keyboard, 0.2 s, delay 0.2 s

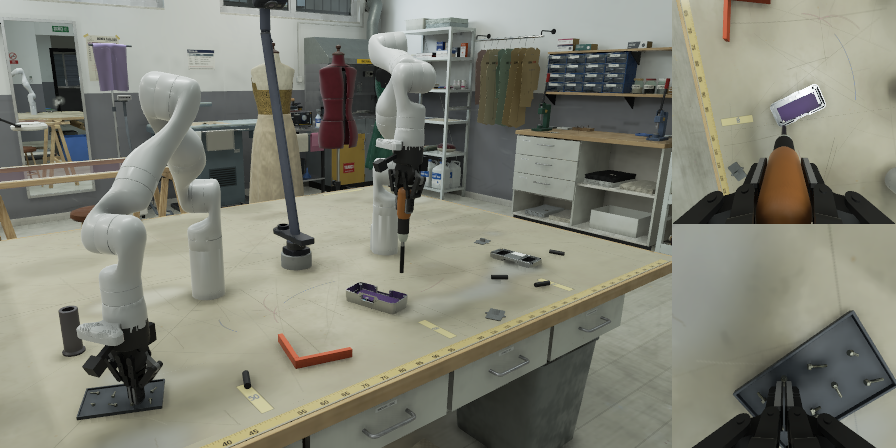R -377 570 889, 1 100 3, -93 0 38, 2. L 176 312 1343, -4 100 -2, -47 0 89, 36. Camera 599, 0 27 96, 100 0 0

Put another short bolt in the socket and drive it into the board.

R> r5 x2 L> x16
